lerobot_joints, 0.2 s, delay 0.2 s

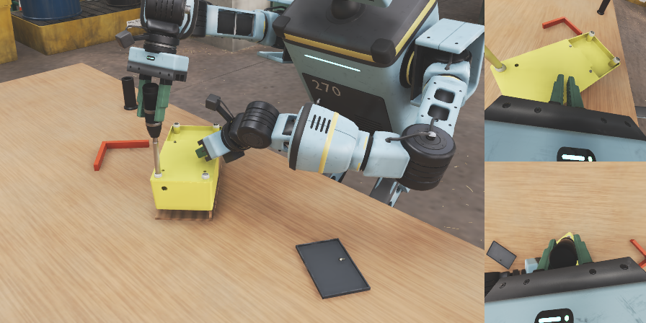R joints 137 13 -80 61 -96 90 -148, 684 -71 262, 35 10 -93, 29 -96 0, 32. L joints 111 24 -76 88 -73 51 -36, 560 -61 132, 0 -80 -59, -100 -1 0, 8. Torso joints 307. Base. Camera 1160 668 656, -61 -61 -51, -71 70 0
{"right_j1.pos": 136.6, "right_j2.pos": 12.7, "right_j3.pos": -79.7, "right_j4.pos": 60.7, "right_j5.pos": -96.2, "right_j6.pos": 89.9, "right_j7.pos": -148.5, "right_grip.pos": 29, "left_j1.pos": 110.9, "left_j2.pos": 24.3, "left_j3.pos": -76.3, "left_j4.pos": 88.5, "left_j5.pos": -73.1, "left_j6.pos": 51.2, "left_j7.pos": -36.2, "left_grip.pos": 7, "t1.pos": 307.4, "forward.pos": 0.0, "left.pos": 0.0, "turn_left.pos": 0.0}

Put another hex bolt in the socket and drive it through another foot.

{"right_j1.pos": 136.6, "right_j2.pos": 12.0, "right_j3.pos": -79.7, "right_j4.pos": 59.1, "right_j5.pos": -96.0, "right_j6.pos": 90.1, "right_j7.pos": -149.4, "right_grip.pos": 0, "left_j1.pos": 110.9, "left_j2.pos": 24.3, "left_j3.pos": -76.3, "left_j4.pos": 88.4, "left_j5.pos": -73.1, "left_j6.pos": 51.2, "left_j7.pos": -36.2, "left_grip.pos": 8, "t1.pos": 307.4, "forward.pos": 0.0, "left.pos": 0.1, "turn_left.pos": 0.0}
